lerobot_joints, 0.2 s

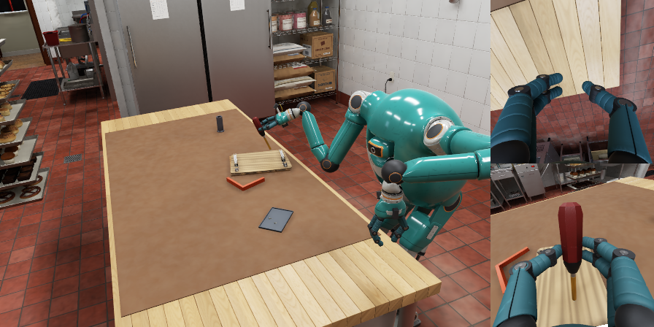R joints 47 9 67 134 20 -93 66, 456 -546 945, 85 -35 -39, -40 -91 -5, 24, tips 0 -21 145, 12 20 146, -12 20 146. L joints 69 105 -48 118 -79 80 -161, 411 399 893, 0 0 -100, -96 27 0, 29, tips 0 24 145, 12 -22 146, -12 -23 146. Torso joints 404. Base. Camera 1091 1181 1669, -26 -85 -45, -94 33 -7
{"right_j1.pos": 47.2, "right_j2.pos": 8.5, "right_j3.pos": 67.3, "right_j4.pos": 134.1, "right_j5.pos": 19.7, "right_j6.pos": -92.7, "right_j7.pos": 65.6, "right_grip.pos": 19, "right_thumb_x.pos": 0.0, "right_thumb_y.pos": -21.2, "right_thumb_z.pos": 144.9, "right_index_x.pos": 11.5, "right_index_y.pos": 20.3, "right_index_z.pos": 146.0, "right_middle_x.pos": -11.5, "right_middle_y.pos": 19.9, "right_middle_z.pos": 146.4, "left_j1.pos": 69.2, "left_j2.pos": 104.9, "left_j3.pos": -47.6, "left_j4.pos": 117.6, "left_j5.pos": -79.1, "left_j6.pos": 80.2, "left_j7.pos": -160.8, "left_grip.pos": 23, "left_thumb_x.pos": 0.0, "left_thumb_y.pos": 23.9, "left_thumb_z.pos": 145.5, "left_index_x.pos": 11.5, "left_index_y.pos": -22.3, "left_index_z.pos": 146.4, "left_middle_x.pos": -11.5, "left_middle_y.pos": -22.7, "left_middle_z.pos": 146.4, "t1.pos": 404.0, "forward.pos": 0.0, "left.pos": 0.0, "turn_left.pos": 0.0}

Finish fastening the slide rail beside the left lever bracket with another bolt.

{"right_j1.pos": 43.1, "right_j2.pos": 11.1, "right_j3.pos": 74.2, "right_j4.pos": 131.3, "right_j5.pos": 36.9, "right_j6.pos": -91.3, "right_j7.pos": 59.5, "right_grip.pos": 7, "right_thumb_x.pos": 0.0, "right_thumb_y.pos": 1.4, "right_thumb_z.pos": 135.3, "right_index_x.pos": 11.5, "right_index_y.pos": 2.6, "right_index_z.pos": 139.3, "right_middle_x.pos": -11.5, "right_middle_y.pos": 2.0, "right_middle_z.pos": 140.4, "left_j1.pos": 69.2, "left_j2.pos": 104.9, "left_j3.pos": -47.6, "left_j4.pos": 117.5, "left_j5.pos": -79.0, "left_j6.pos": 80.3, "left_j7.pos": -160.8, "left_grip.pos": 23, "left_thumb_x.pos": 0.0, "left_thumb_y.pos": 23.8, "left_thumb_z.pos": 145.5, "left_index_x.pos": 11.5, "left_index_y.pos": -23.2, "left_index_z.pos": 146.3, "left_middle_x.pos": -11.5, "left_middle_y.pos": -22.8, "left_middle_z.pos": 146.4, "t1.pos": 404.1, "forward.pos": 0.0, "left.pos": 0.0, "turn_left.pos": 0.0}
